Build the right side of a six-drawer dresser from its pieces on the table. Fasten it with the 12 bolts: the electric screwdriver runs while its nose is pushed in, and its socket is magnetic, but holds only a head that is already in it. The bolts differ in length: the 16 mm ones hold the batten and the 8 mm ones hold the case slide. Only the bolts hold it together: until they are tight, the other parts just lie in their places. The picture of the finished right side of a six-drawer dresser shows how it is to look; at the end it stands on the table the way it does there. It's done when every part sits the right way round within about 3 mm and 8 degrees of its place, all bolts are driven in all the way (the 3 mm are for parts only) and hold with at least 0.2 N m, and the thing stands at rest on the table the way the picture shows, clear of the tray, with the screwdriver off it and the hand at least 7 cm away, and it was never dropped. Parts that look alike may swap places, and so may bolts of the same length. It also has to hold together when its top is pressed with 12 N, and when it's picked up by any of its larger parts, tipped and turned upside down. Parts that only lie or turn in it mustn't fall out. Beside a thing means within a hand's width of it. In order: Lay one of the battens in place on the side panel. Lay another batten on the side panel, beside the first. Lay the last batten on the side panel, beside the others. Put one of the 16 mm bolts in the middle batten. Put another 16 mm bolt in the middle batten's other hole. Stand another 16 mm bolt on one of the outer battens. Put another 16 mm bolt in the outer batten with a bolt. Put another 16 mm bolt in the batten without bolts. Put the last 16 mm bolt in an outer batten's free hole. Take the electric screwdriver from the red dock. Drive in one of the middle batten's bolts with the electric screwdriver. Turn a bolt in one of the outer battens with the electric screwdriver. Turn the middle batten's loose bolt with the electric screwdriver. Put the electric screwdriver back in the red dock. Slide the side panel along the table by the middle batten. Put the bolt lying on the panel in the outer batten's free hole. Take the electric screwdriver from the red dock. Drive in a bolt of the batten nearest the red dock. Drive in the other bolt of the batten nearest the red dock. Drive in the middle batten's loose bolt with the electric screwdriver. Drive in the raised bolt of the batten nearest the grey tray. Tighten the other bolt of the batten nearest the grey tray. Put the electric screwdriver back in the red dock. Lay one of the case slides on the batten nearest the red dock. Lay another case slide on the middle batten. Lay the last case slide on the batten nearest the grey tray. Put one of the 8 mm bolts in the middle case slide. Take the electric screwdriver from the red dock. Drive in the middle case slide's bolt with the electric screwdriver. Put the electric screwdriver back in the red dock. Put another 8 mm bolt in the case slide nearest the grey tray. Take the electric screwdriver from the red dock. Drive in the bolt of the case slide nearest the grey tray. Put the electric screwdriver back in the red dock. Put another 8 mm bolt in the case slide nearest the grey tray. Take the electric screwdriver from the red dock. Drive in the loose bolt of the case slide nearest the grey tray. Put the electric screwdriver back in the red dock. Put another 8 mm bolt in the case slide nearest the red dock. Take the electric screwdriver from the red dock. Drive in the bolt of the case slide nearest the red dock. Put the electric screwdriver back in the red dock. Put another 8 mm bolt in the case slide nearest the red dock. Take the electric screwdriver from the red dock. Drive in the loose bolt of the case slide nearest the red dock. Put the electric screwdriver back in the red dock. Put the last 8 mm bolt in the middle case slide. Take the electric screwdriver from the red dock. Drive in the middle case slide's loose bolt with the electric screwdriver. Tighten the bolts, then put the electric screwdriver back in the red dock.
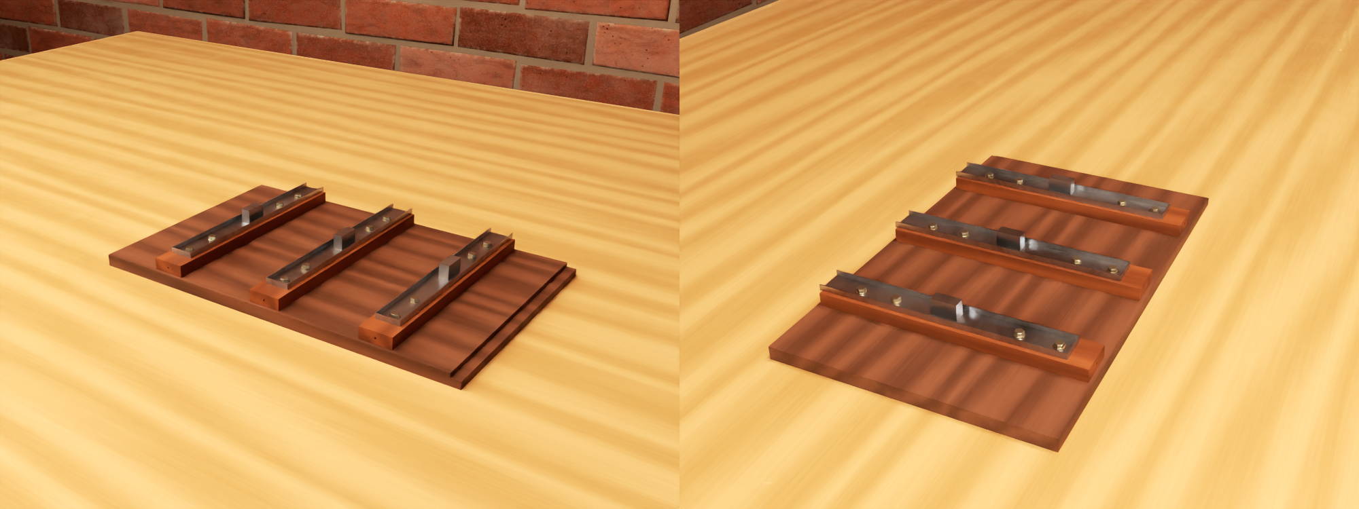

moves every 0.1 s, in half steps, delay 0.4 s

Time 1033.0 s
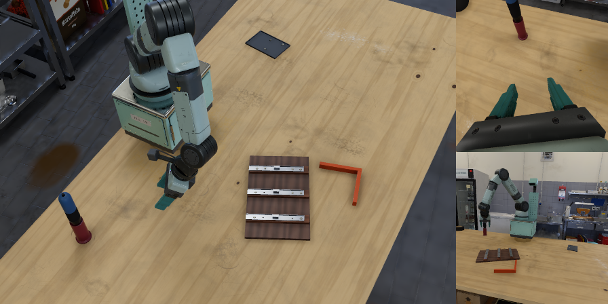C550 R432824484448585503505500600062e452703521

R395464491487548475500
R396466493484548479500
R395468495483548481500
R403470498484542483500
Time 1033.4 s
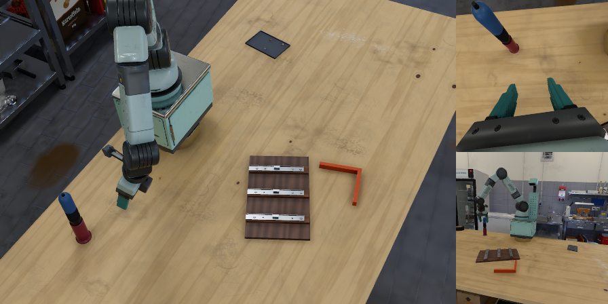C550 R411816480470594514542500591062e430697523

R409472502484538485500
R422478503486532489500
R438488504489524494500
R460502503494516496500
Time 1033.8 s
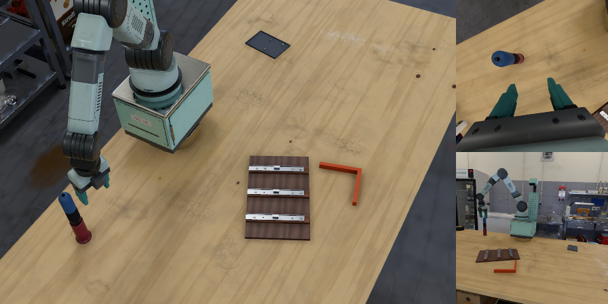C550 R390809478489599510570501571062e414694528

R477510502497508497500
R491510500497504499500
hold
hold
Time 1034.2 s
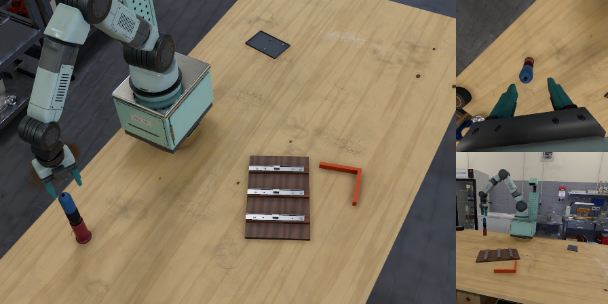C550 R373804479499600501585500553062e405694533

hold
hold
hold
hold
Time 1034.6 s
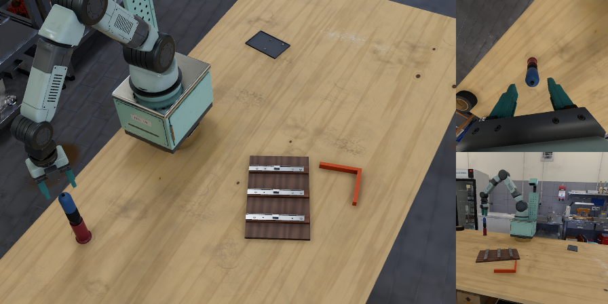C550 R370806479500600499587500549062e403694532

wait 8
R500512500
R502532499
R501554497500500500486e479522474
R501566497
R500570500
R502564499
R500550500
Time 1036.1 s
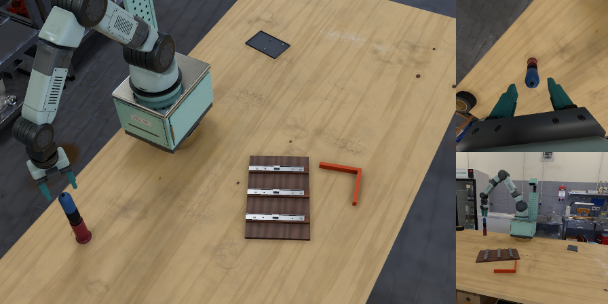C550 R370809479500600499587500549062e402695531

R500538500
R498524501
hold
hold
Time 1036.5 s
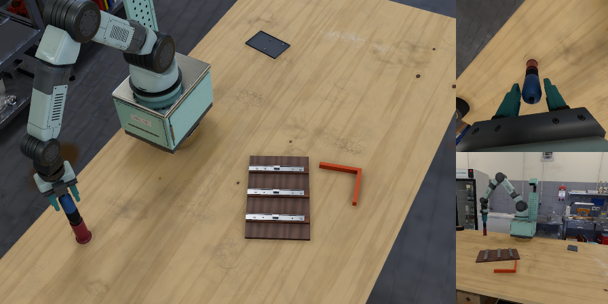C550 R370822479500600499587500549048e398701524

hold
R500500500502500499460
R500500500502500499460
R500500500500500500460
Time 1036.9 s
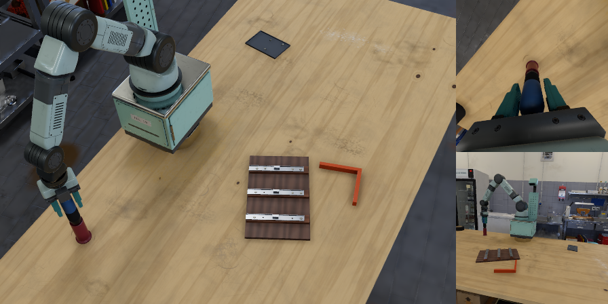C550 R370828479500600499587500549048e396704522

R500500500498500501460
R500500500500500500490
R499500498500500500490
R500500500500500500490
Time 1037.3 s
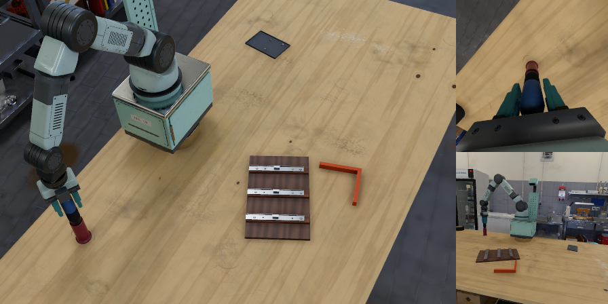C550 R370828479500600500587500549038e396705521

hold
hold
hold
hold
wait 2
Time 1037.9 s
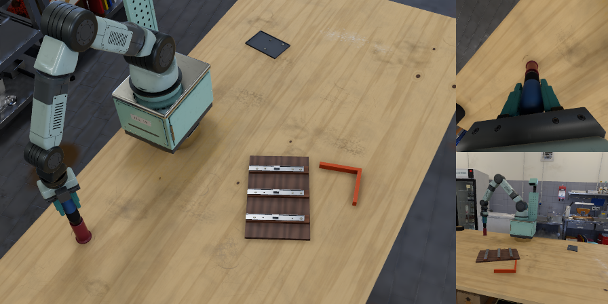C550 R370828479500600500587500549036e396704522

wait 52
R500496500
R500482500
R499462498
R499440498
R499428498
R499412498
R504408500
R513406500500502500500
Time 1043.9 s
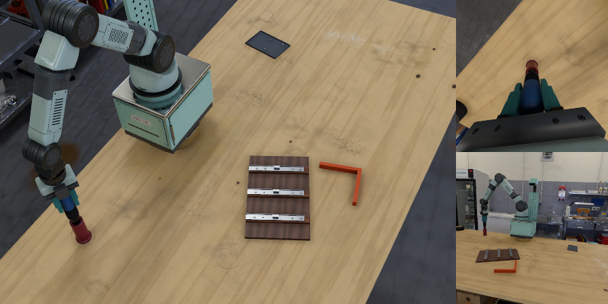C550 R370823479500600500587500549036e397703523

R530418504500506500500
R564448510500512500500
R594478519500520500500
R611494522500522500500
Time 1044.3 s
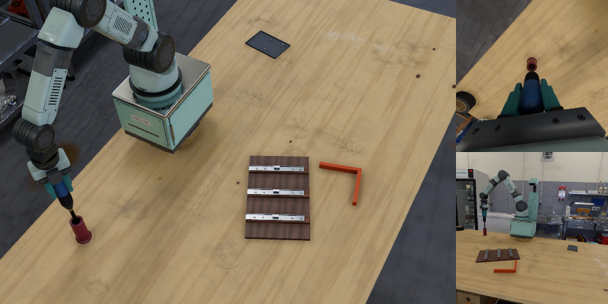C550 R371805479500600500587500549036e402695531

R612500524500522500500
R615504525500524500500
R614506527502524499500
R610508529502522499500
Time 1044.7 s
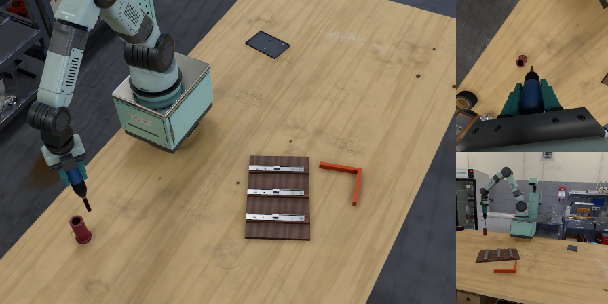C550 R385796481500600499592501540036e411689540

R611510531500522500500
R608510534500522500500
R607510537499524498500
R605508538499524498500
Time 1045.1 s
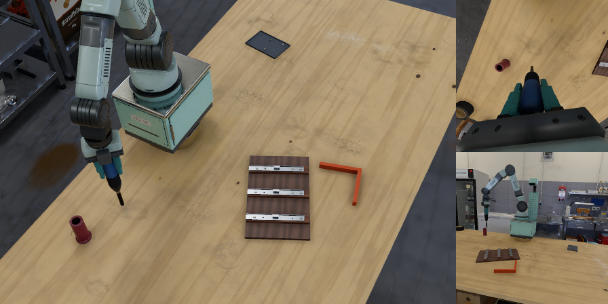C550 R408798486500600500597500524036e421685545

R609510541502522499500
R606512544502522499500
R607514546500524500500
R601514548500524500500
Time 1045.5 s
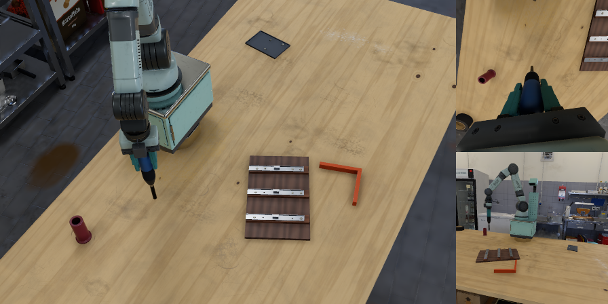C550 R431800493500600499600500508036e428683550

R602514550500522500500
R601516553501522497500
R601518553499524498500
R601522553500524500500
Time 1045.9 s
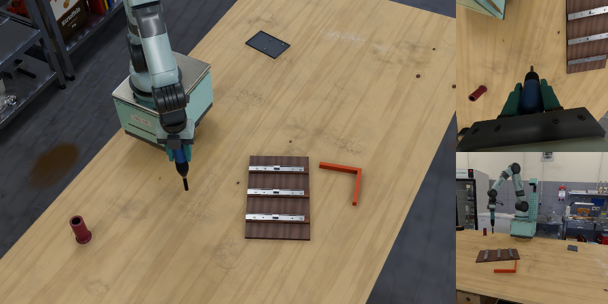C550 R453803502499600500600501492036e434683552

R600522555500524500500
R596524557502524499500
R596524557502522499500e555518495
R588524554500522500500
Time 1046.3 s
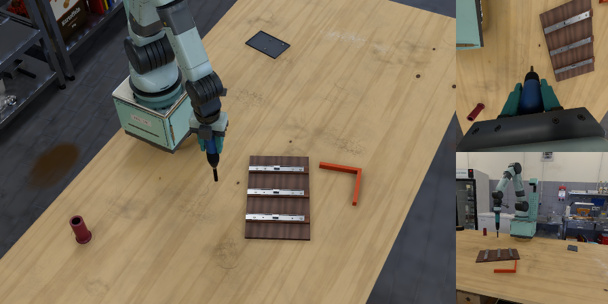C550 R474807512500600500597500476036e442684553

R576522547499520498500
R563522542499516498500
R550520532500512500500
R529520520500508500500
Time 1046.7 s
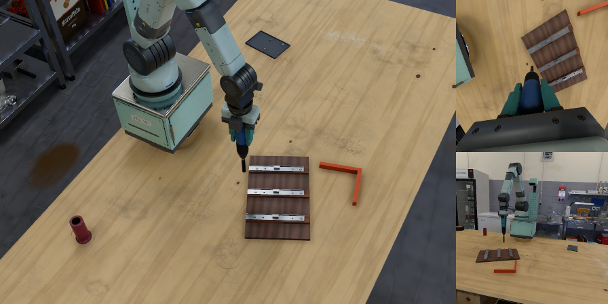C550 R494813524499600501592501461036e454687552

R515516509
hold
R501500502
R500498500
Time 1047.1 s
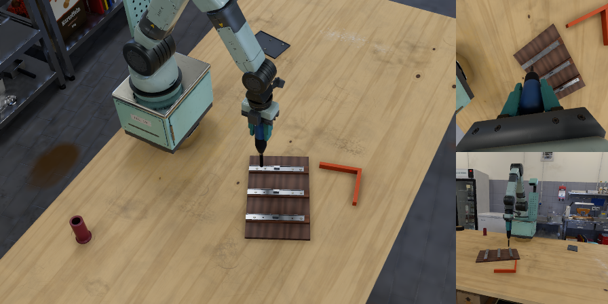C550 R506817532499600500587501451036e465691553

hold
hold
hold
hold
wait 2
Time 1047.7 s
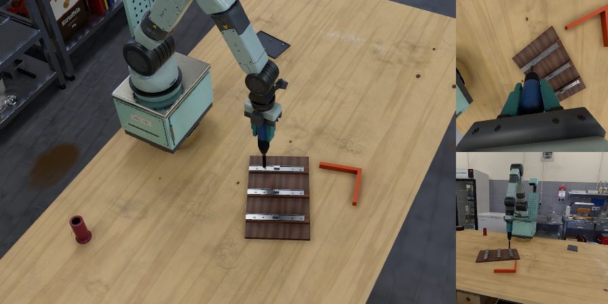C550 R507819532500600500587500450036e467692553

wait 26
R502502504
R502506510
R503508512
R503510507
R503506503
R501502502
hold
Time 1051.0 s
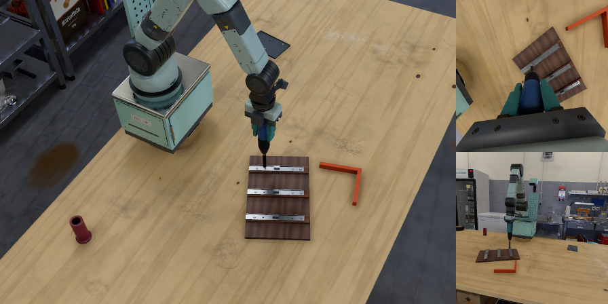C550 R507820533500600500587500450036e468693553

hold
hold
hold
R500500500
R500502500
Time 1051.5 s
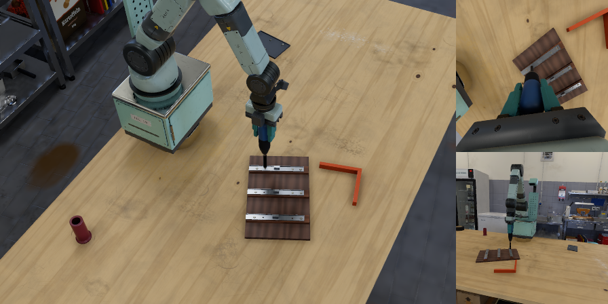C550 R508822534500600500587500450036e470694553

R500506500
R500506500
R500506500
R500506500
R500506500
R500508500
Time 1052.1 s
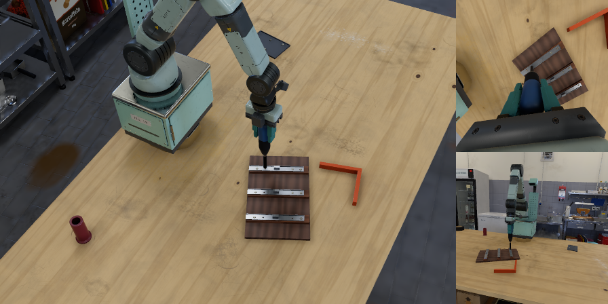C550 R508823534500600500587500450036e470694552

hold
hold
hold
R500506500
